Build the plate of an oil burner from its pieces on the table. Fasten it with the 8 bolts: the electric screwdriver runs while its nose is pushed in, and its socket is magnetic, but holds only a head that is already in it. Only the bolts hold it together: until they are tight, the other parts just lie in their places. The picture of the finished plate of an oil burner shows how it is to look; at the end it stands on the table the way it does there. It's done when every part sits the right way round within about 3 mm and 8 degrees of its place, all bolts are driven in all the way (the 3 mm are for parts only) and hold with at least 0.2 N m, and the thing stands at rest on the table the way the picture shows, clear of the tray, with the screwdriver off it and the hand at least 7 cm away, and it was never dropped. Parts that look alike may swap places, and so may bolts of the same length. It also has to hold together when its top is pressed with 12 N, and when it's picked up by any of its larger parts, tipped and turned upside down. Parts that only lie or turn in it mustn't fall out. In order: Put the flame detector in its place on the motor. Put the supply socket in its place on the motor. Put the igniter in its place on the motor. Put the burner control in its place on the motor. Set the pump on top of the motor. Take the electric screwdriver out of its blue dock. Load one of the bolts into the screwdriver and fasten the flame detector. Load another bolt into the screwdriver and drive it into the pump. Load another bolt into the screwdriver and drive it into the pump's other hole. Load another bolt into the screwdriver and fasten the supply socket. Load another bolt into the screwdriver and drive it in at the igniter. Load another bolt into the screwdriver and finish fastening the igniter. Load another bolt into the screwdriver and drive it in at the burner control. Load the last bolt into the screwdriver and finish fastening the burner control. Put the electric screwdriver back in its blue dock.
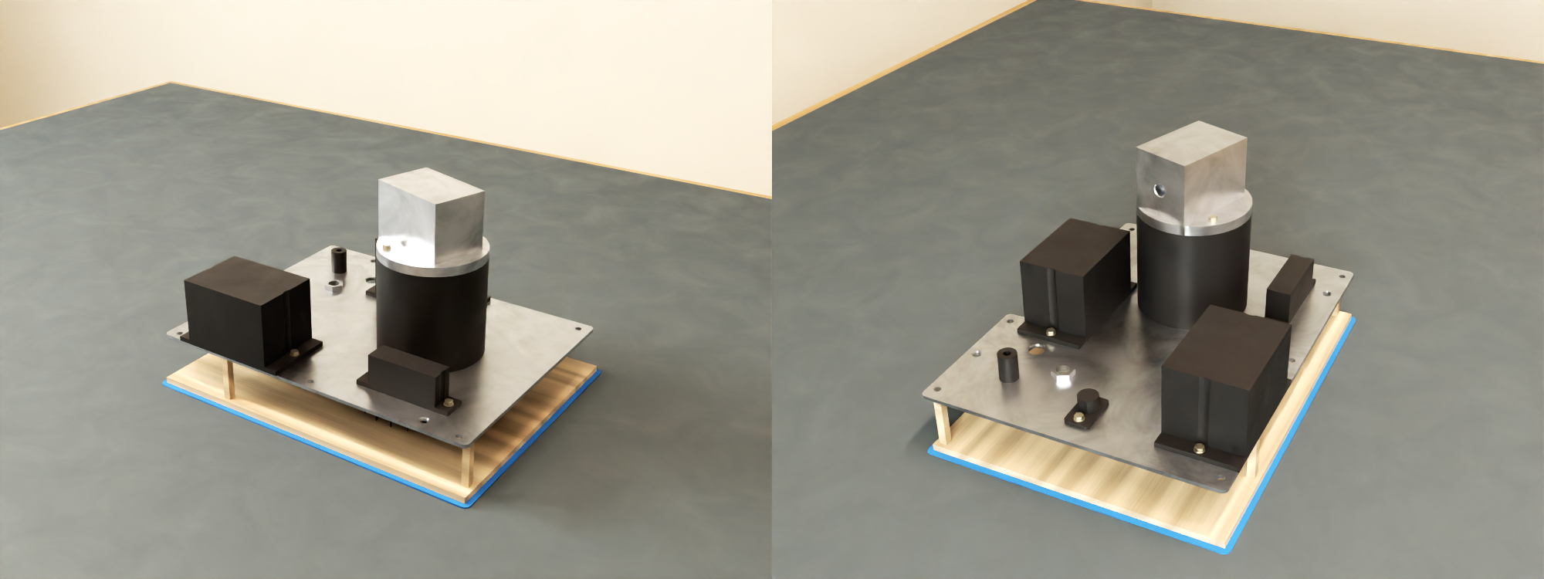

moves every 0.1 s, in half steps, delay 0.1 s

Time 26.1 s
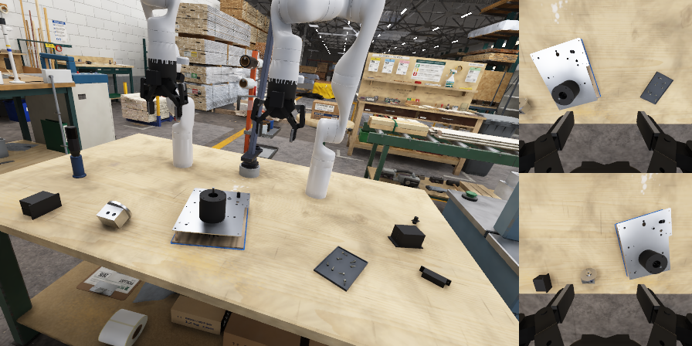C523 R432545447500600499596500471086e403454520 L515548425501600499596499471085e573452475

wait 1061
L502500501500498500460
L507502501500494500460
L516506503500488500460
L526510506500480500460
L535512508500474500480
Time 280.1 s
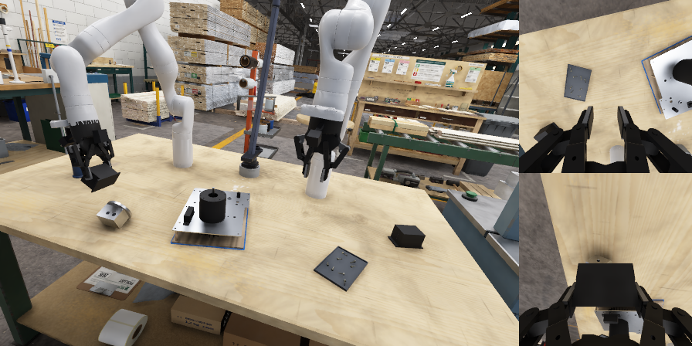C523 R391590431520597484520512597070e410463497 L540561396499600501412499547035e573456464

R586484502502498523500
R581486501504496521500
R576488502505496519500
R577488503504498521500
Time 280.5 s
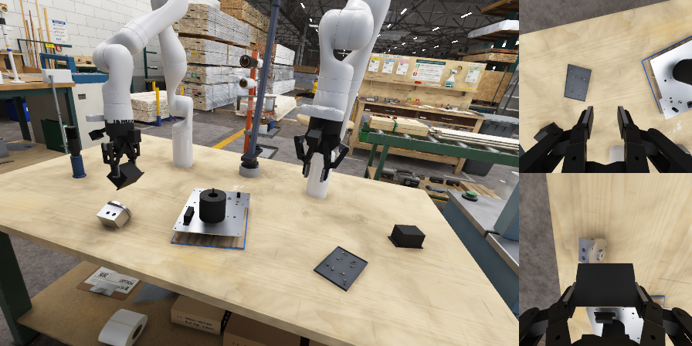C523 R409587431505599486516513598070e426460503 L540561396499600501412499547035e573456464

R580488503504498521500
R584486501504498521500
R585486499505498522500
R591484502507496523500
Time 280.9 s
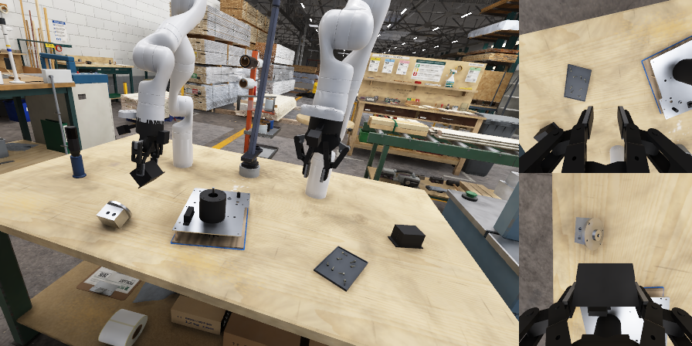C523 R426584432490599488513513598070e442461506 L540561396499600501412499547035e573456464

R596484503506496525500
R598484502506498525500
R603484503507498526500
R603484503507498526500
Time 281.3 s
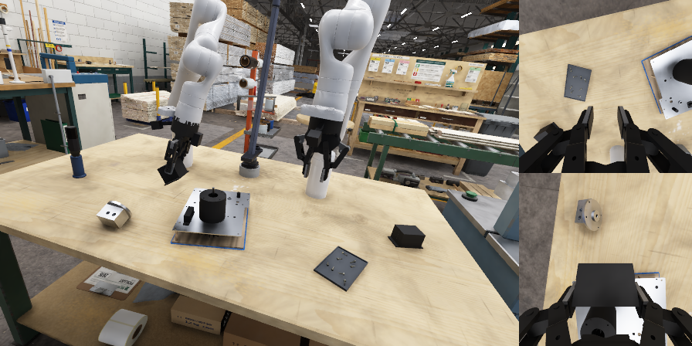C523 R447580432472596492509511599070e460468507 L540561396499600501412499547035e573456464

R600486504507496526500
R594488504508496525500
R587488504508498522500
R580488503506500521500
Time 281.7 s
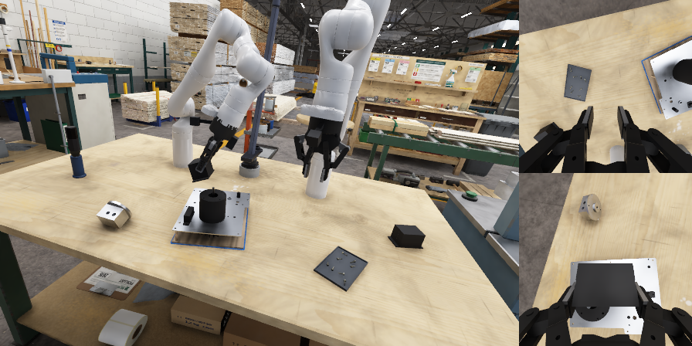C523 R468577433455589495505508600070e478480504 L540561396499600501412499547035e573456464

R570492503506500518500
R563498502506498518500
R557500500507498516500
R554504500506498515500
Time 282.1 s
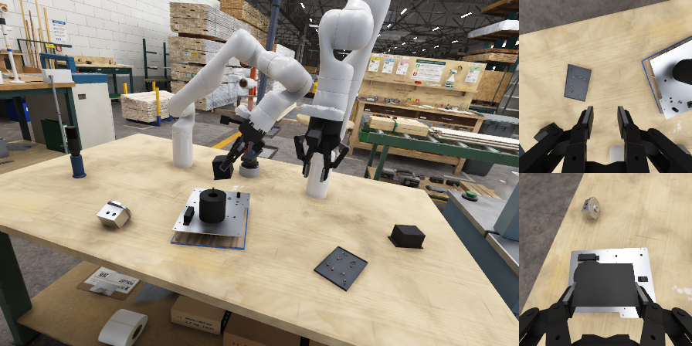C523 R483574434443582498503505600070e489495500 L540561396499600501412499547035e573456464

R544510500506500515500
R537522502507500516500
R521548499506500515500
R506576499504500511500
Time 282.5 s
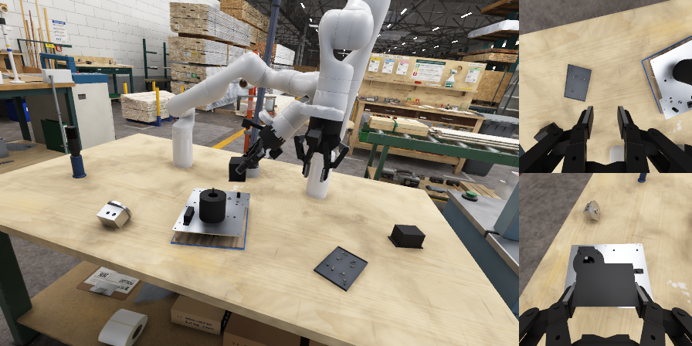C523 R493577434434575500502502600070e497513493 L540561396499600501412499547035e573456464

R497590500505500507500
R499590502503500503500
R500578500
R500564500
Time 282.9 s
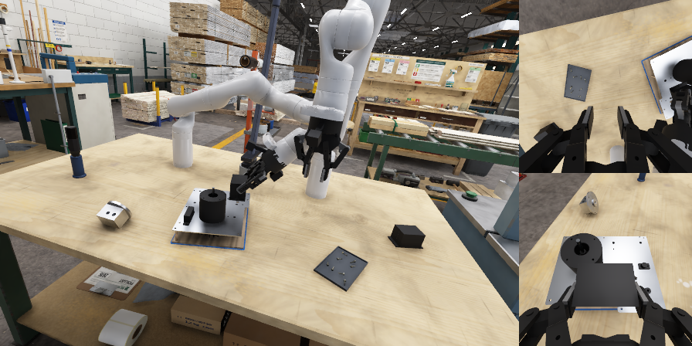C523 R493596434430572502502499600070e500524491 L540561396499600501412499547035e573456464

R501542498
R500526500
R500514500
hold
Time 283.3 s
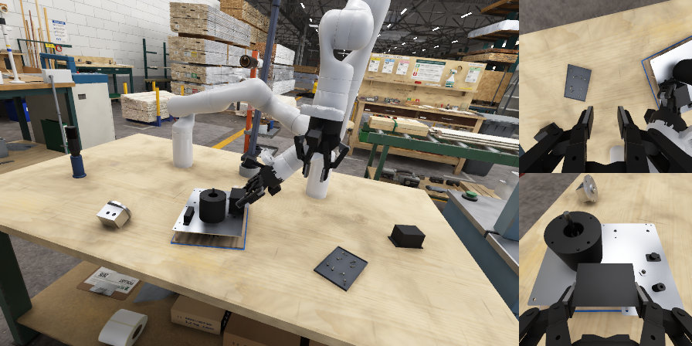C523 R493604434430572502502500600070e501527491 L540561396499600501412499547035e573456464

R500500500
hold
hold
hold
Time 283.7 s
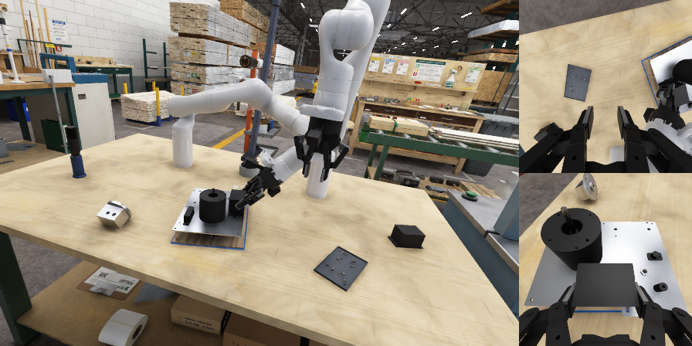C523 R493605434431572502502500600070e501527491 L540561396499600501412499547035e573456464

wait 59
R498500499
R497502500
R496504502
R496504502
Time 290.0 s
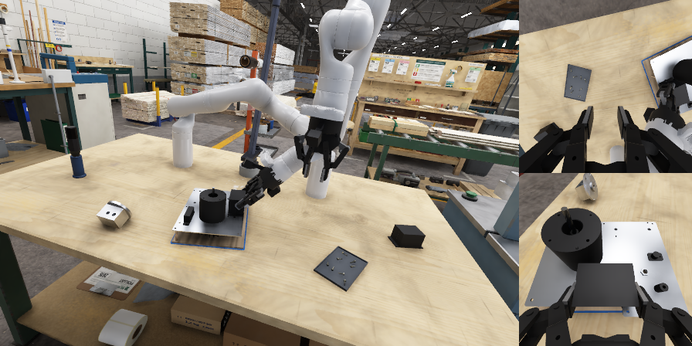C523 R492605434431572502502499600070e501526491 L540561396499600501412499547035e573456464

hold
R500504500
R500504500
R500506500
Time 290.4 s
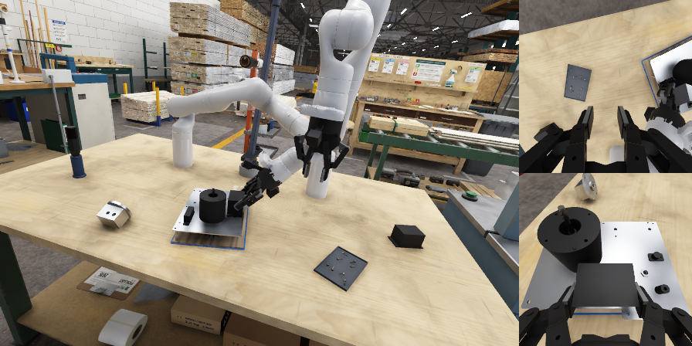C523 R492606435431572502502500600070e501526491 L540561396499600501412499547035e573456464

R500504500
R500504500
hold
hold
